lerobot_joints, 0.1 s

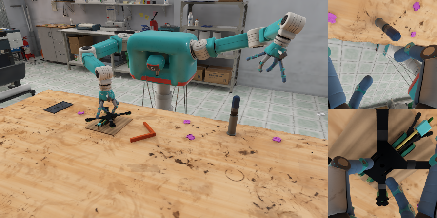R joints 83 29 -75 75 -94 84 -30, 521 -81 78, 0 0 -100, 2 -100 0, 30, tips 0 -27 121, 92 0 112, 0 16 118, -91 0 113. L joints 63 106 -47 61 -62 115 -43, 328 640 339, 1 -32 -95, 89 -43 16, 48, tips 0 30 111, 96 0 108, 0 -31 111, -95 0 109. Torso joints 382. Base. Camera 1402 661 635, -81 -38 -44, -42 91 0
{"right_j1.pos": 83.1, "right_j2.pos": 28.7, "right_j3.pos": -75.3, "right_j4.pos": 74.6, "right_j5.pos": -94.2, "right_j6.pos": 84.5, "right_j7.pos": -29.8, "right_grip.pos": 24, "right_thumb_x.pos": 0.0, "right_thumb_y.pos": -27.0, "right_thumb_z.pos": 120.5, "right_index_x.pos": 92.2, "right_index_y.pos": 0.0, "right_index_z.pos": 112.0, "right_middle_x.pos": 0.0, "right_middle_y.pos": 16.3, "right_middle_z.pos": 118.3, "right_ring_x.pos": -90.8, "right_ring_y.pos": 0.0, "right_ring_z.pos": 113.2, "left_j1.pos": 63.1, "left_j2.pos": 105.7, "left_j3.pos": -46.8, "left_j4.pos": 61.4, "left_j5.pos": -61.8, "left_j6.pos": 115.0, "left_j7.pos": -43.2, "left_grip.pos": 38, "left_thumb_x.pos": 0.0, "left_thumb_y.pos": 30.5, "left_thumb_z.pos": 111.5, "left_index_x.pos": 96.0, "left_index_y.pos": 0.0, "left_index_z.pos": 108.4, "left_middle_x.pos": 0.0, "left_middle_y.pos": -30.6, "left_middle_z.pos": 111.2, "left_ring_x.pos": -95.2, "left_ring_y.pos": 0.0, "left_ring_z.pos": 109.5, "t1.pos": 382.3, "forward.pos": 0.0, "left.pos": 0.0, "turn_left.pos": 0.0}

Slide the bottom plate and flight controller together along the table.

{"right_j1.pos": 83.1, "right_j2.pos": 28.7, "right_j3.pos": -75.3, "right_j4.pos": 74.6, "right_j5.pos": -94.2, "right_j6.pos": 84.5, "right_j7.pos": -29.7, "right_grip.pos": 36, "right_thumb_x.pos": 0.0, "right_thumb_y.pos": -30.3, "right_thumb_z.pos": 123.3, "right_index_x.pos": 95.9, "right_index_y.pos": 0.0, "right_index_z.pos": 108.3, "right_middle_x.pos": 0.0, "right_middle_y.pos": 30.9, "right_middle_z.pos": 123.4, "right_ring_x.pos": -96.4, "right_ring_y.pos": 0.0, "right_ring_z.pos": 108.1, "left_j1.pos": 63.1, "left_j2.pos": 105.7, "left_j3.pos": -46.8, "left_j4.pos": 61.4, "left_j5.pos": -61.8, "left_j6.pos": 115.0, "left_j7.pos": -43.2, "left_grip.pos": 38, "left_thumb_x.pos": 0.0, "left_thumb_y.pos": 30.3, "left_thumb_z.pos": 111.5, "left_index_x.pos": 96.2, "left_index_y.pos": 0.0, "left_index_z.pos": 108.2, "left_middle_x.pos": 0.0, "left_middle_y.pos": -30.4, "left_middle_z.pos": 111.3, "left_ring_x.pos": -97.5, "left_ring_y.pos": 0.0, "left_ring_z.pos": 107.3, "t1.pos": 382.3, "forward.pos": 0.0, "left.pos": 0.0, "turn_left.pos": 0.0}
